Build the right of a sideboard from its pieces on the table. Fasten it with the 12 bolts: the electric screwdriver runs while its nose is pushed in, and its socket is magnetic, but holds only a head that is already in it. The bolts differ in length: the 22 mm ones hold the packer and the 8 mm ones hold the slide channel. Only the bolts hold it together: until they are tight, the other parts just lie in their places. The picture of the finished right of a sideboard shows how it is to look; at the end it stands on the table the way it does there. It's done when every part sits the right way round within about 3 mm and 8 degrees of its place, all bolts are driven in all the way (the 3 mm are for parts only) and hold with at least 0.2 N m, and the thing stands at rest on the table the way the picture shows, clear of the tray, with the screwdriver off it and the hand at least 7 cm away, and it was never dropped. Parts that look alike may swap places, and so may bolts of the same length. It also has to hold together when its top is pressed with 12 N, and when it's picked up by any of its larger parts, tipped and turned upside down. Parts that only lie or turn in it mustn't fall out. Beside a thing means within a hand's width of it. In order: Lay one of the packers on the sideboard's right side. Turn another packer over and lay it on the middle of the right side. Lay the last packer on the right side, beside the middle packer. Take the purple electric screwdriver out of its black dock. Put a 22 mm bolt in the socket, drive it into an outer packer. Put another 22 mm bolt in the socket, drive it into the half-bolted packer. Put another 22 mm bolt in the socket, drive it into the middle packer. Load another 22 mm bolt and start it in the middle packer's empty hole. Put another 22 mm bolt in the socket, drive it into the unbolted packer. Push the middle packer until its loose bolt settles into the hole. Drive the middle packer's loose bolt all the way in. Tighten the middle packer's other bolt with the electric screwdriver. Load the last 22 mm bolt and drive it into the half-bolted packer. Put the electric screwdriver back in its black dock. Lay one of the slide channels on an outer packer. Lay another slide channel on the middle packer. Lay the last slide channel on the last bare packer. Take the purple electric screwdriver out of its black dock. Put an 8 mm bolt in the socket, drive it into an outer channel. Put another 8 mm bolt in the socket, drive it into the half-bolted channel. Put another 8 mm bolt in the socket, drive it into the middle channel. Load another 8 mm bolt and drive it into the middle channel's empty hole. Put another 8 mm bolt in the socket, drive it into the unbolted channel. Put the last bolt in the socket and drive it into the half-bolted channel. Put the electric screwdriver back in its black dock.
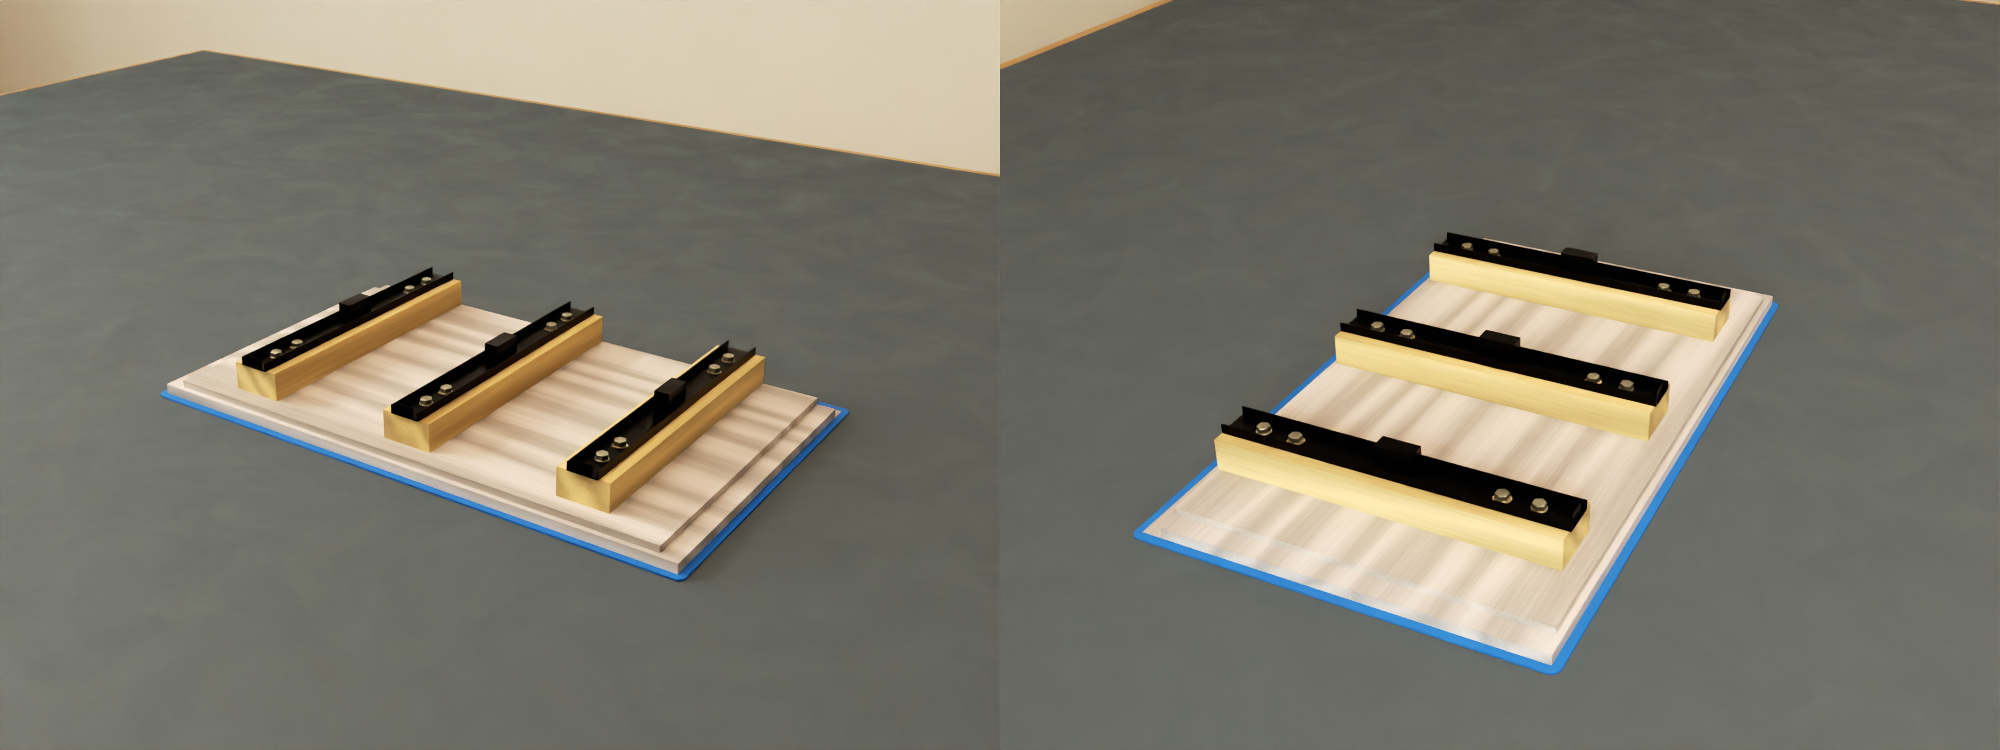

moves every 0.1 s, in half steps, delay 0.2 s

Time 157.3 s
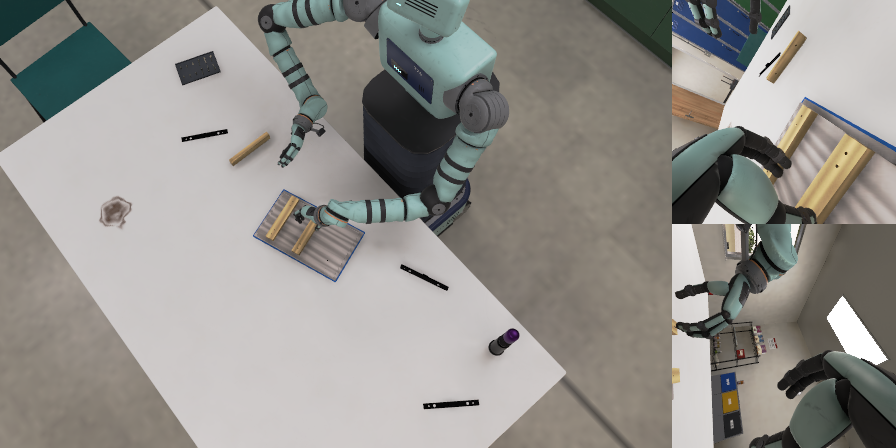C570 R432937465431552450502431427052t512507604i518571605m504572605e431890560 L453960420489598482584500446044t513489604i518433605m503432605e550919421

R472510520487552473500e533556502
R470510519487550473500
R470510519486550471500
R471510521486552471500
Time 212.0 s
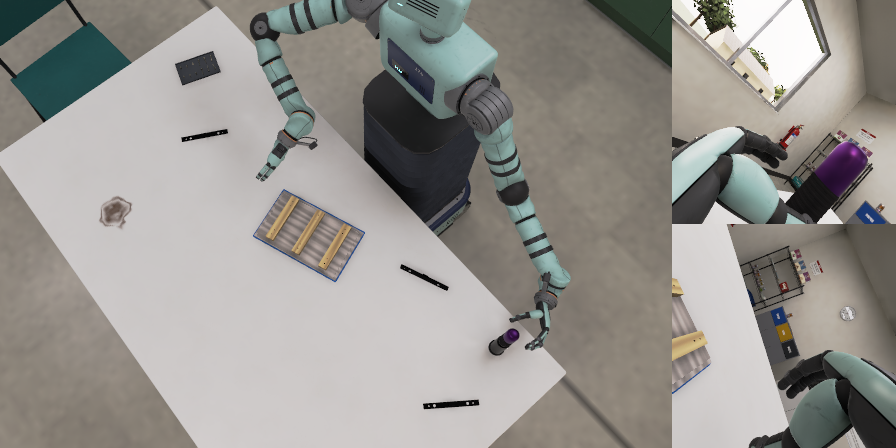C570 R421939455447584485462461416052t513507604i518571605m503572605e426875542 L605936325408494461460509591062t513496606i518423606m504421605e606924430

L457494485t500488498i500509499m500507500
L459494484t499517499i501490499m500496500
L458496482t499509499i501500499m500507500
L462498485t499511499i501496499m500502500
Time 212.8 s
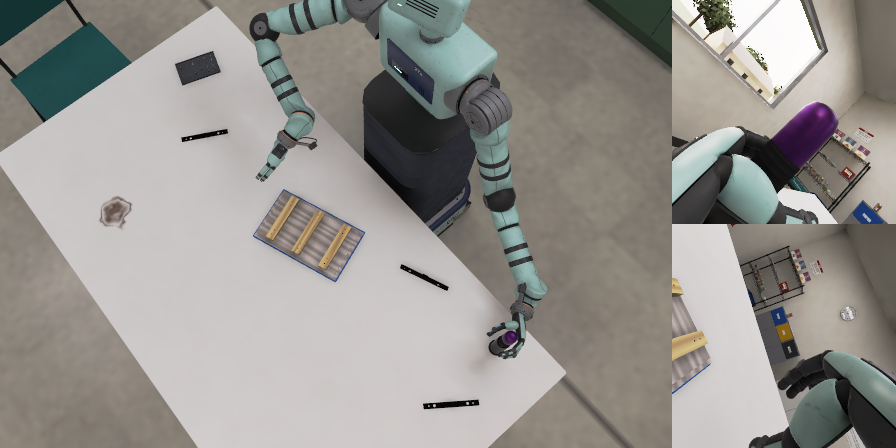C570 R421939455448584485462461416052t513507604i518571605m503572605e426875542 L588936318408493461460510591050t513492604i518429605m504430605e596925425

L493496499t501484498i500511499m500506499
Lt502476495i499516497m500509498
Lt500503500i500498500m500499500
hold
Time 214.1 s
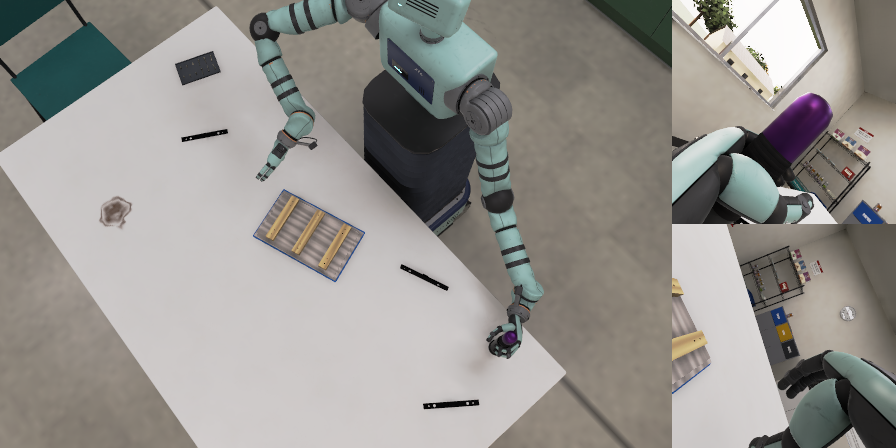C570 R421939455447584485462461416052t513507604i518571605m503572605e426875542 L587936317408493461460510591003t520473602i518462586m504455592e596925425

Lt501489491i500499485m500500485
Lt501491493i500498484m500499484
Lt501487489i500498482m500499483
L505496504t501488491i501497481m500498482
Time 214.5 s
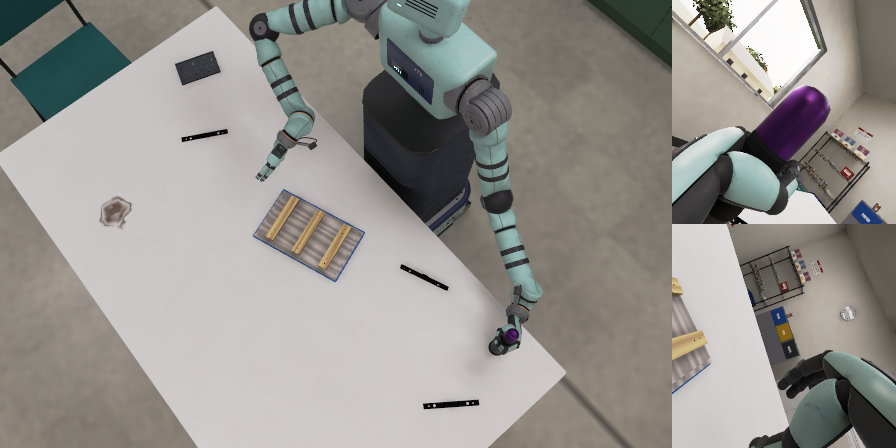C570 R421939455448584485462461416052t513507604i518571605m503572605e426875542 L586936317408493461460510591000t528453590i517467569m504467569e595925424

L505490504i501496480m500497481
L506482506i501495479m500496480
L507470508t500489493m500495479
L508460509t500488493i501493478m500494478
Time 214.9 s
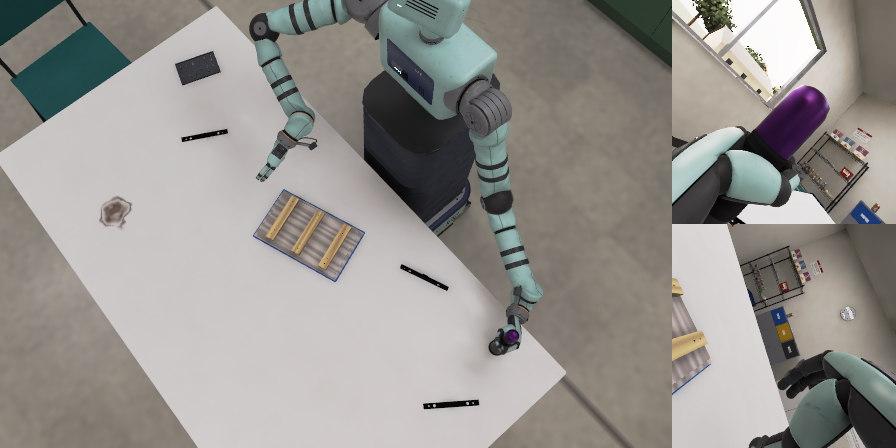C570 R421939455448584485462461416052t513507604i518571605m503572605e426875542 L586935317408492461461510591000t529450587i517467568m504468568e595925425

L507444508i500494478m500493477
L502430503t500487493m500494478
L501426502i501494477m500494477
L502424503t499486492i501494477m500495477
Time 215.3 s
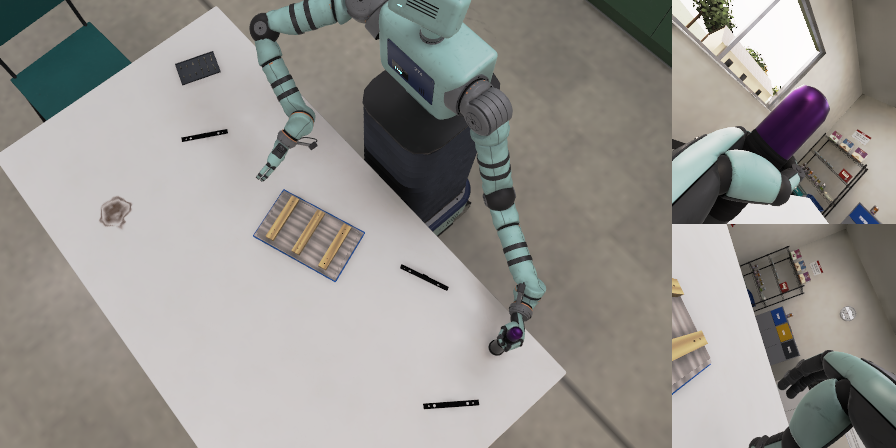C570 R421939455447584485462461416052t513507604i518571605m503572605e426875542 L587926317408492461460510591000t529450587i517468568m504469567e599925428

L503422505t499486491
L505424504t499485490i501494476
L504438502t499484490m501495476
L501456502t499484490i501492477m501494477
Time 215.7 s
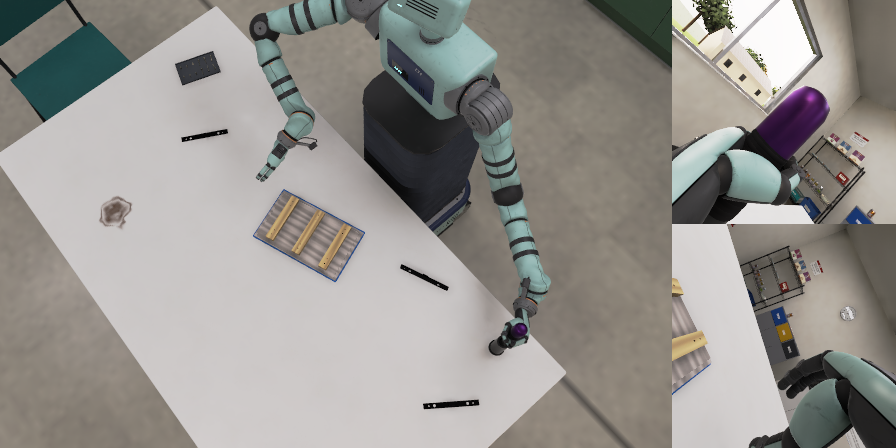C570 R421939455447584485462461416052t513507604i518571605m503572605e426875542 L586910317408492461461510591000t529450588i517468568m504469566e607923430

L499476503502500499500i501493475
Lt498484489i501493476m501494476
L499494503i501493475
hold
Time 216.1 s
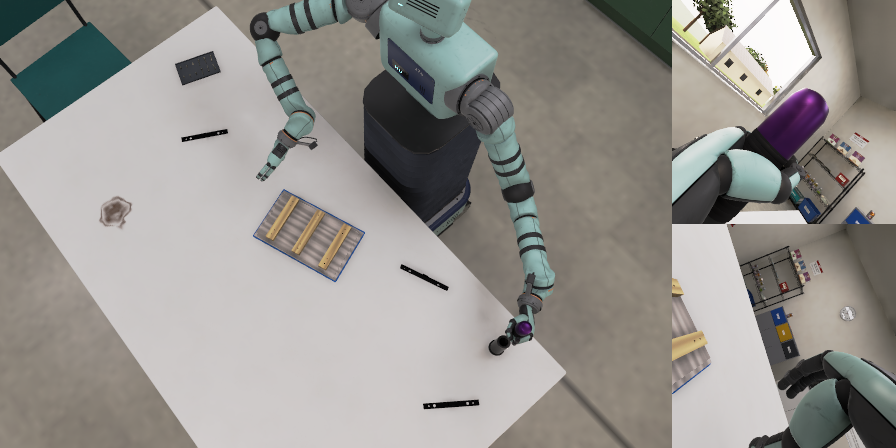C570 R421939455447584485462461416052t513507604i518571605m503572605e426875542 L587904317408492461460509591000t529450588i517469567m504470565e610922429

L502494503501500497500i501493474
Li501492475m501493476
Li501493474
L499494503i501492475
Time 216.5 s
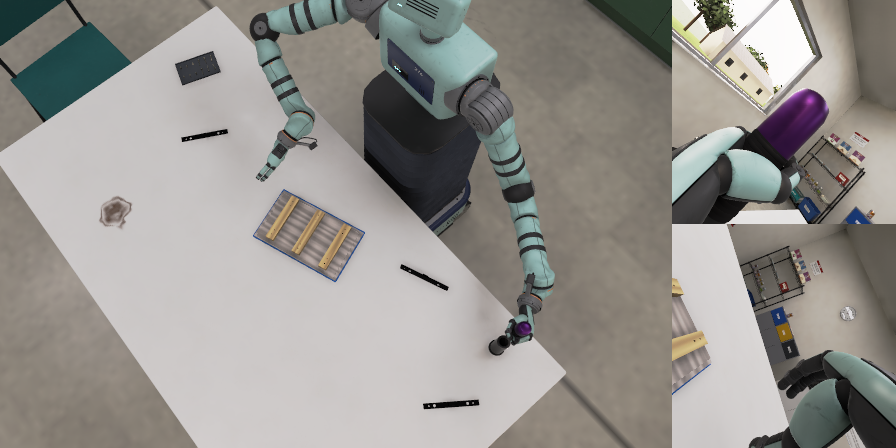C570 R421939455447584485462461416052t513507604i518571605m503572605e426875542 L587904317408493461460509591000t529450588i517469567m504471565e611921429

hold
hold
hold
hold
Lt499485489
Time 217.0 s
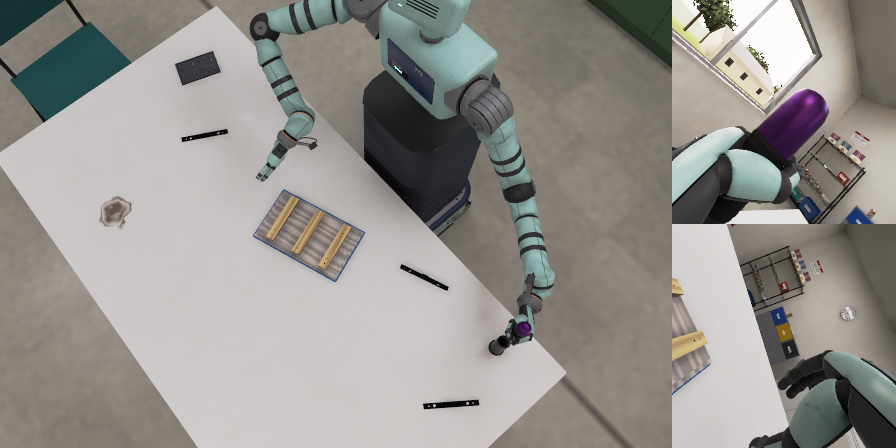C570 R421939455447584485462461416052t513507604i518571605m503572605e426875542 L587904317408493461461509591000t530449587i517469567m505471565e611921429

hold
hold
hold
Lt498486491
hold
hold
hold
Lt498486492
hold
hold
Lt498486491
hold
hold
hold
hold
hold
Lt498486492
hold
hold
hold
hold
hold
hold
hold
Li502492475
hold
hold
hold
hold
hold
Li501492475
Lt498485490
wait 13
Lt498486491
hold
hold
Li501492475
hold
hold
L495494507500502500500
L480492518500506500500
L462490531500514500500
L442484547498520501500
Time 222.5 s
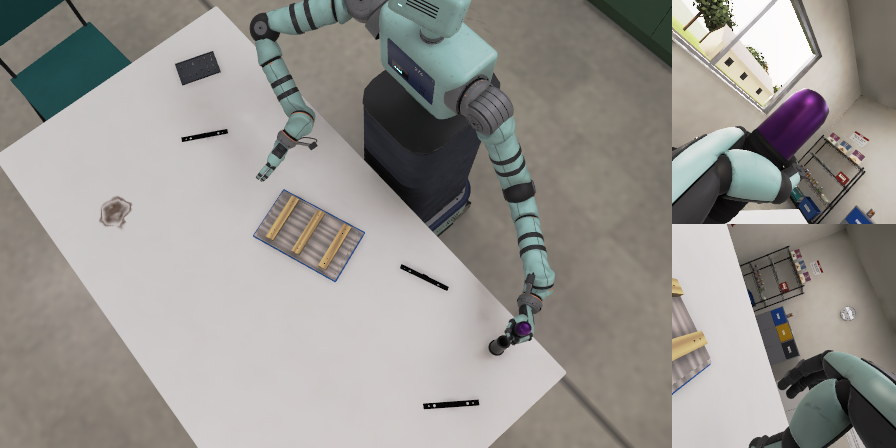C570 R421939455447584485462461416052t513507604i518571605m503572605e426875542 L586904317408493462461509592000t529450588i517469567m505471565e611921430

L427480557498526501500
L420482561498528501500t498486492
L419482560498528501500
L421480559498528501500m501493476
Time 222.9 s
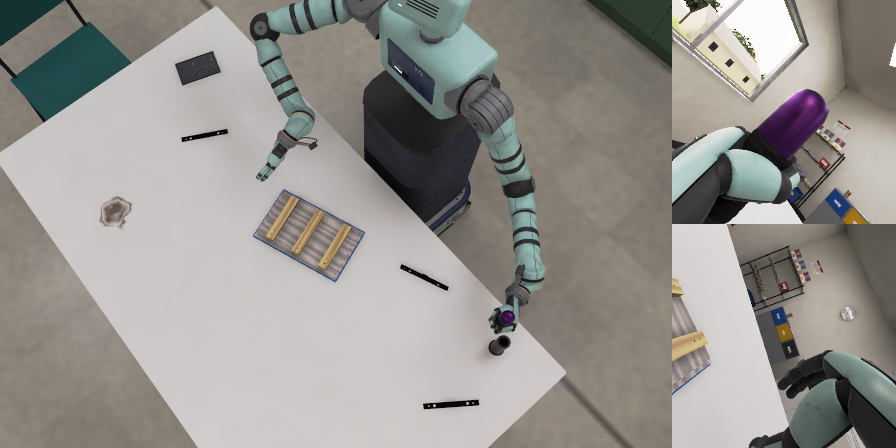C570 R421939455447584485462461416052t513507604i518571605m503572605e426875542 L571901328403491477476509597000t529450588i517469567m505471565e611924435

L421480559497530502500
L421480559497530502500
L419478560499528503500
L420480561499528503500
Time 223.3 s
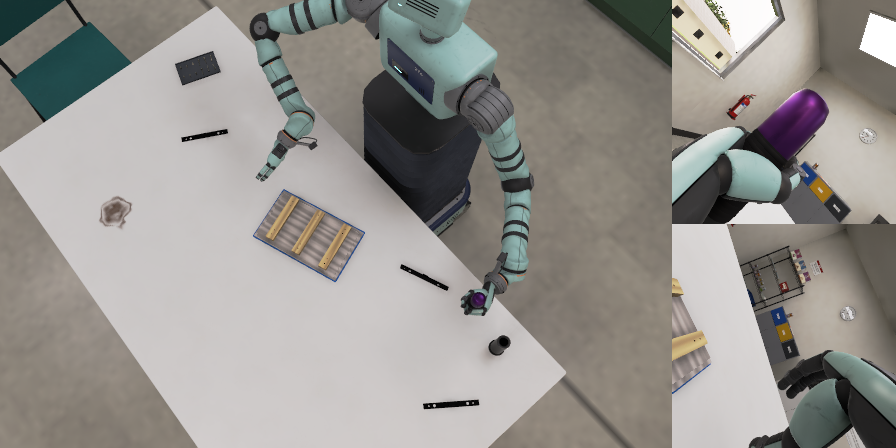C570 R421939455447584485462461416052t513507604i518571605m503572605e426875542 L553898341401489497496510599000t529450589i517470567m505472565e610925437

L420480561497528502500
L420480561497528502500
L420482561498530501500
L418482562498530501500m501493476
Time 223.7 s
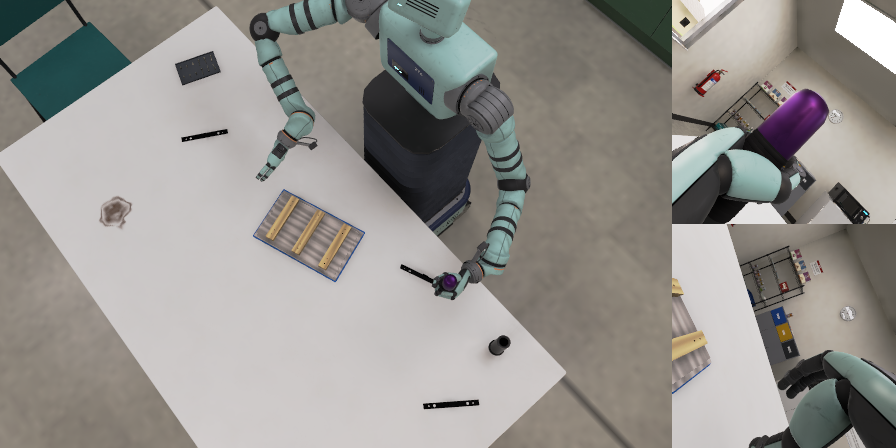C570 R421939455447584485462461416052t513507604i518571605m503572605e426875542 L535895354402487518516512598000t529450589i517470567m505472565e607926437

L418480562498528501500t498485490
L416480563498528501500
L416482563497528502500
L417482561497528502500
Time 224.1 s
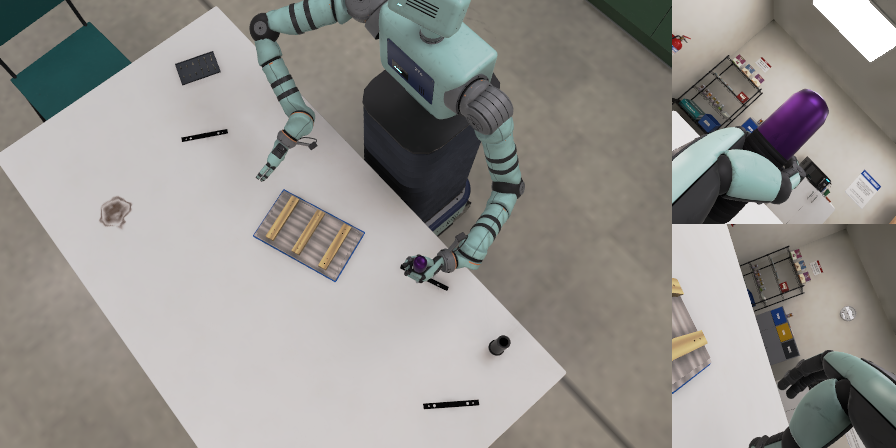C570 R421939455447584485462461416052t513507604i518571605m503572605e426875542 L517892368409485538536513592000t529450589i517470567m505472564e602927433

L417482561497528499500
L418480562497526499500
L425480558497524502500
L441484545497520502500
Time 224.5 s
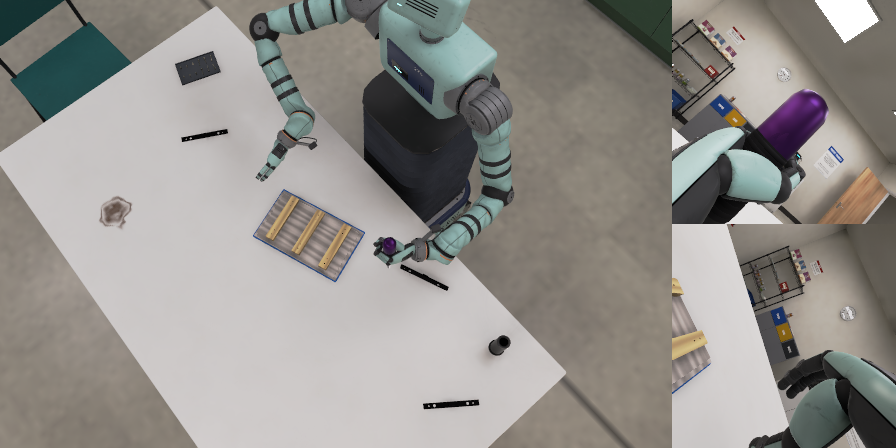C570 R421939455447584485462461416052t513507604i518571605m503572605e426875542 L498889382419484556554515583000t529450589i517470567m505472564e593927428

L460488532497514499500i501492475
L482492517499508498500t499486491
hold
hold
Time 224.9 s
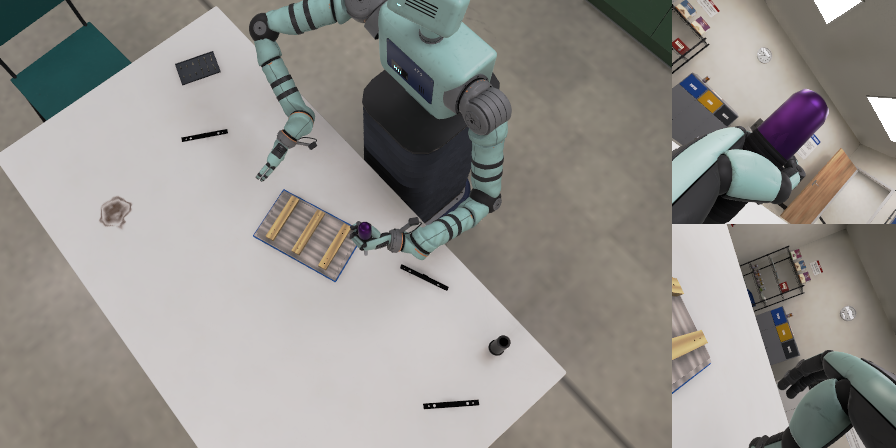C570 R421939455448584485462461416052t513507604i518571605m503572605e426875542 L486886391427484567565516575000t529450589i516470567m505472564e587926425

L501496502
L499496503497500499500t498486491
hold
B500495500
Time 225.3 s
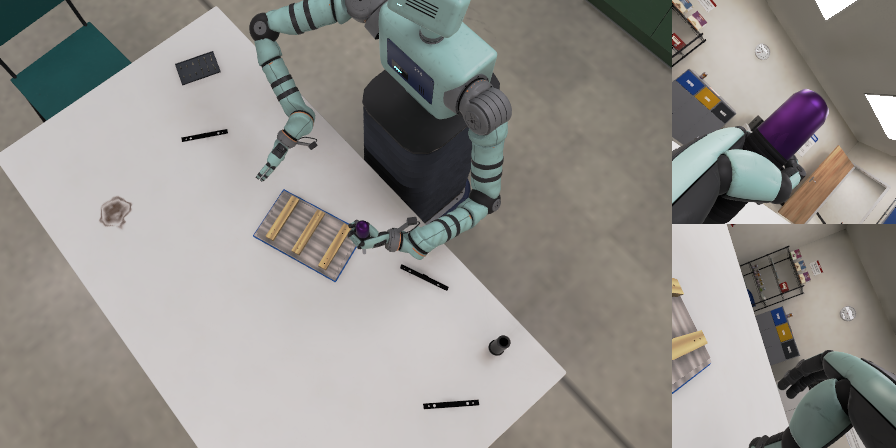C570 R421939455448584485462461416052t513507604i518571605m503572605e426875542 L486886391428484567565516574000t530450589i516470567m505472564e586926425

B500484500
B500471500
L492492514 B500459500
B499450501
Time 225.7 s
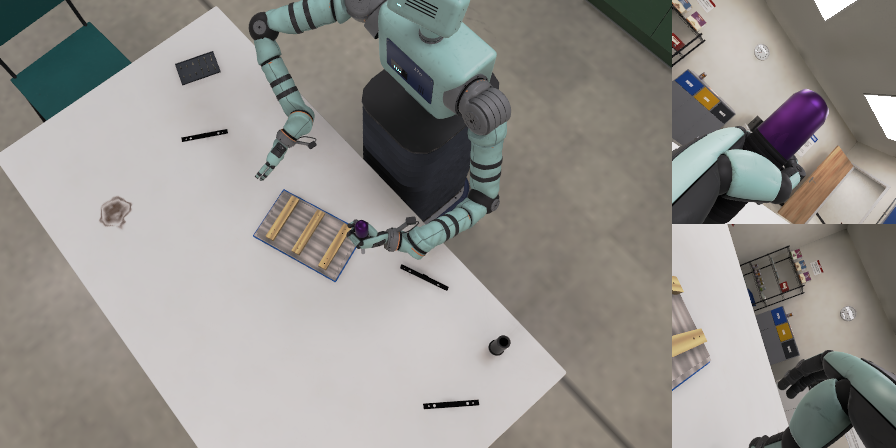C570 R420939456447584485462461416052t513507604i518571605m503572605e424875545 L485887392428484567565516574000t530450588i516470567m505472564e584926427

B499444501
B500441500
B500442500
B499448501
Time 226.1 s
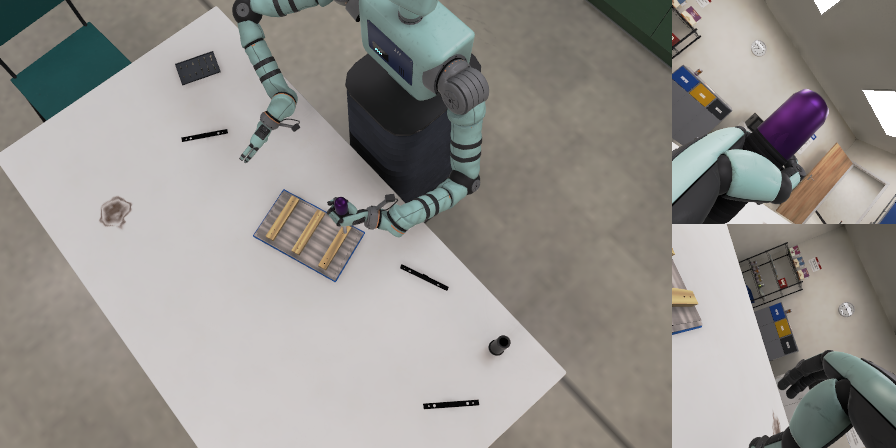C570 R403939477448584485462461416052t513507604i518571605m503572605e406875566 L468886413427484567565517574000t530450588i516470567m505472564e566926448

B499456501
B500467500
B500480500
hold
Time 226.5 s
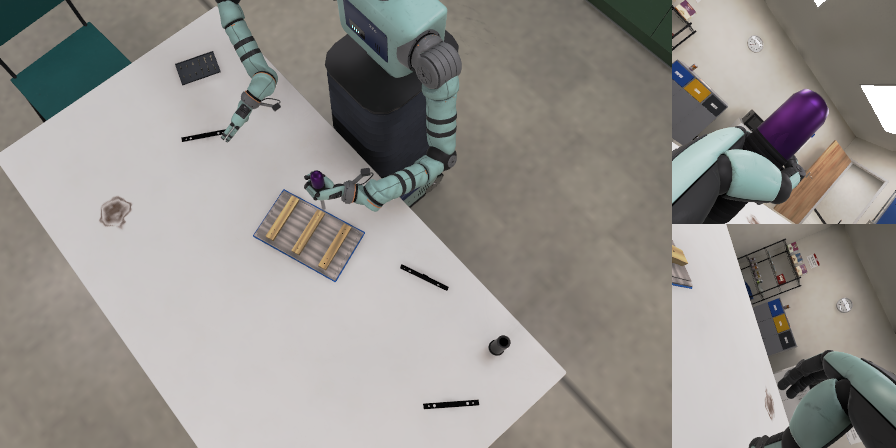C570 R389939493448584485462461416052t513507604i518571605m503572605e393875581 L454886430427485567565517574000t530450588i516470567m505472564e554926464

hold
hold
hold
hold
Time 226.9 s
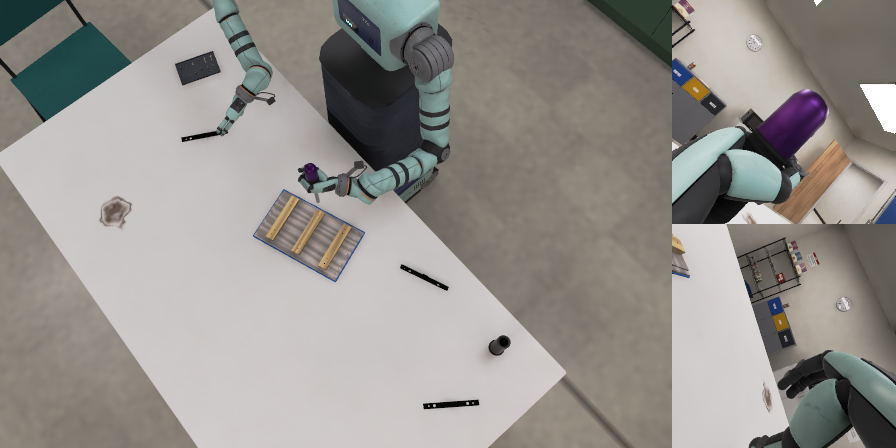C570 R388939495447584485462461416052t513507604i518571605m503572605e392875582 L453887431427484567565517574000t530450588i516470567m505472564e553926465

hold
hold
Lm500492476
hold
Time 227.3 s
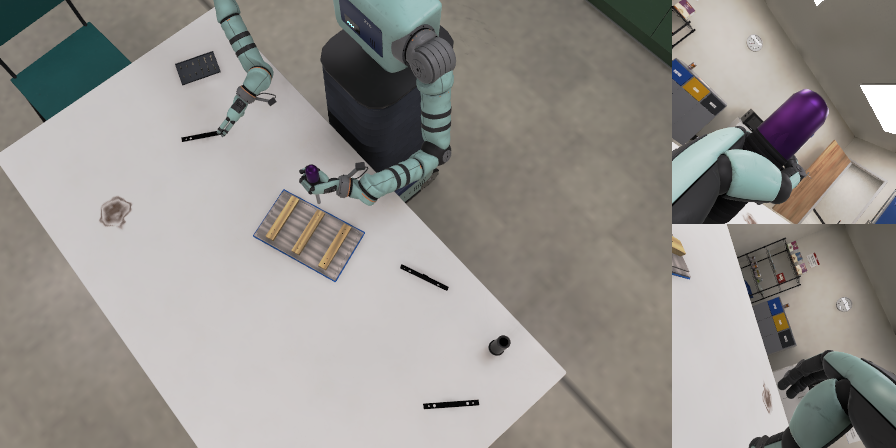C570 R387939495448584485462461416052t513507604i518571605m503572605e392875582 L453886431427484567565517574000t530450588i516470567m505472564e553926465

hold
hold
R502500503e503514505 L500498504
R501510502e509558525 L499508503m501492476e507506492
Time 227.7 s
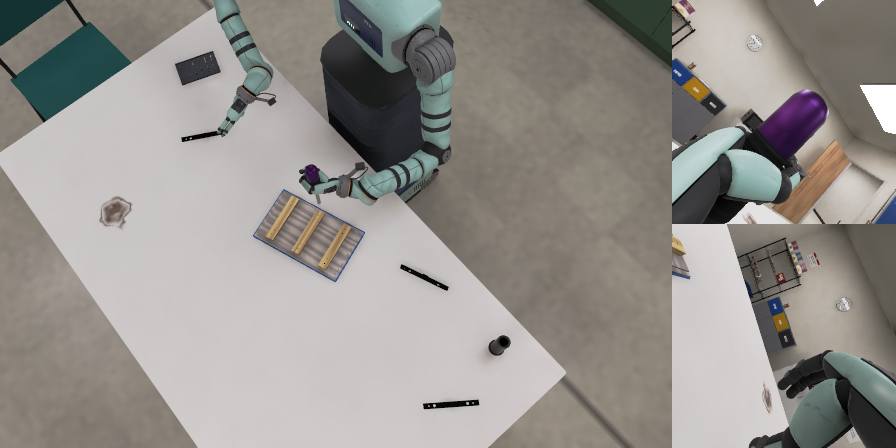C570 R388939495448584485462461416052t513507604i518571605m503572605e392875582 L453886431427484567565517574000t530450588i516470567m504472564e553926465

R501526502e518602540 L499524503e513520483
R499542503500500500500e524628542 L501540502e514536480
R501550502e527638535 L500548500499500498500e512548481
R501554502e530642529 L500552500e511554480
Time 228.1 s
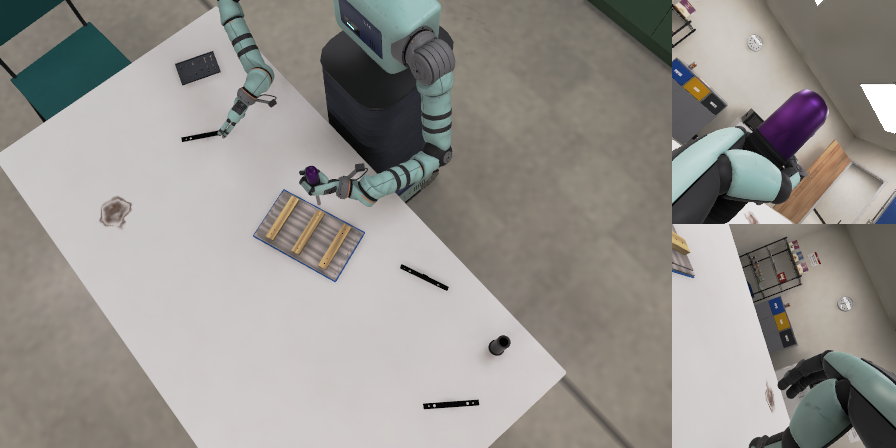C570 R388944495448584485462462416052t513507604i518571605m503572605e396895589 L453891431427484567565516574000t530450588i516470567m504472564e555931463

R499554503e533642522 L501552502e511560478
R501548502e535638517 L502548503e511562478
R501538502e534630511 L503538505i502492475e510558476
R501524502e535614505 L502524503m501492476e509548474
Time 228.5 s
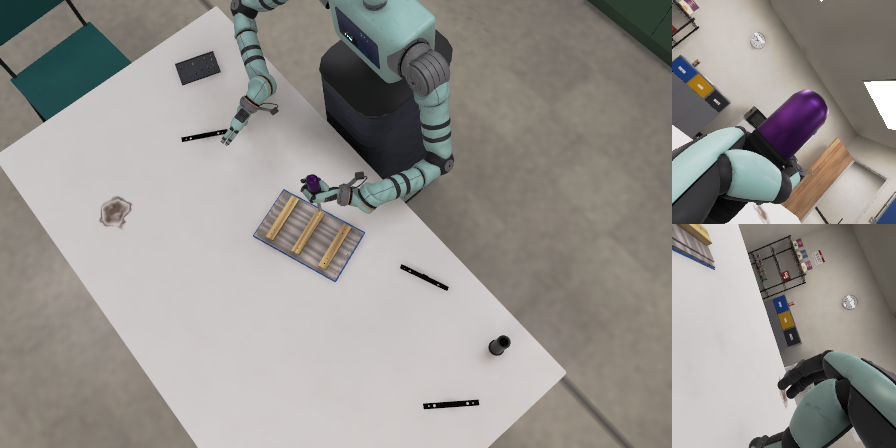C570 R388956495449585486462463415052t513507604i518571605m503572605e402917594 L453903431427485567565516574000t530450588i516470567m504472564e557938462

R501508502e539590501 L502508503e507532475
Re533556497 L502496503t499487492
R499494503 L502492503498500501500
R502494503
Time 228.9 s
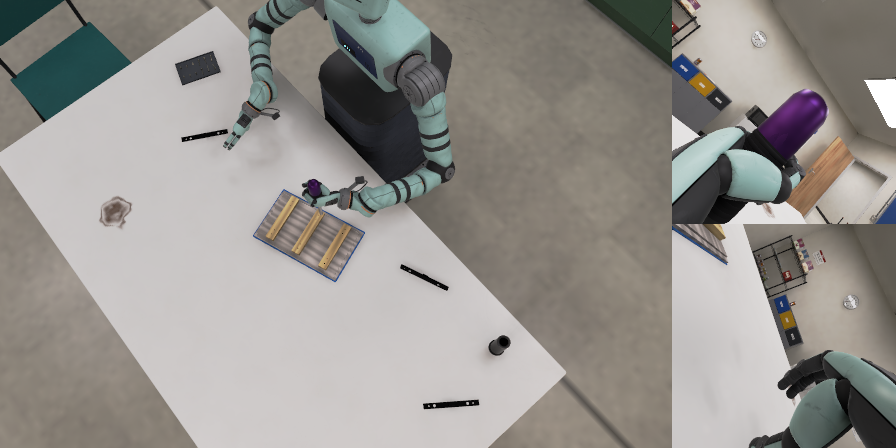C570 R388963495449585485462462415052t513507604i518571605m503572605e414943595 L453910431427485567565516575000t530450588i517470566m505472564e559947458

Li501492475
Li501492476
hold
Li501492475
